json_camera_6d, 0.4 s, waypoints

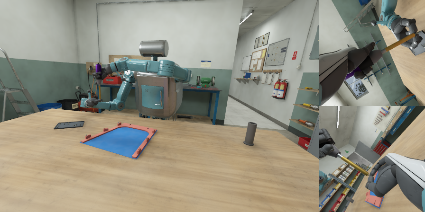R -379 -33 940, 98 -10 -19, -16 23 -96, 0, tips 18 38 106, 19 55 108, 7 45 63. L -410 -169 866, -58 51 -64, 78 13 -61, 0, tips 66 -95 79, 21 -30 75, 5 -27 62. Base. Camera 353, 4 -97 -24
{"right": {"position": [-0.379, -0.033, 0.940], "rotation": [-0.141, -0.969, -0.204, -0.159, 0.226, -0.961], "gripper": 0.000, "thumb": [0.018, 0.038, 0.106], "index": [0.019, 0.055, 0.108], "middle": [0.007, 0.045, 0.063]}, "left": {"position": [-0.410, -0.169, 0.866], "rotation": [0.225, 0.853, 0.471, 0.783, 0.130, -0.609], "gripper": 0.000, "thumb": [0.066, -0.095, 0.079], "index": [0.021, -0.030, 0.075], "middle": [0.005, -0.027, 0.062]}, "base": [0.000, 0.000, 0.000]}

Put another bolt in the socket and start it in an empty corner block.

{"right": {"position": [-0.379, -0.033, 0.940], "rotation": [-0.141, -0.969, -0.204, -0.159, 0.225, -0.961], "gripper": 0.005, "thumb": [0.018, 0.033, 0.106], "index": [0.018, 0.062, 0.108], "middle": [0.007, 0.043, 0.072]}, "left": {"position": [-0.410, -0.169, 0.866], "rotation": [0.228, 0.850, 0.475, 0.783, 0.130, -0.609], "gripper": 0.000, "thumb": [0.065, -0.095, 0.080], "index": [0.022, -0.030, 0.067], "middle": [0.006, -0.032, 0.057]}, "base": [0.000, 0.000, 0.000]}
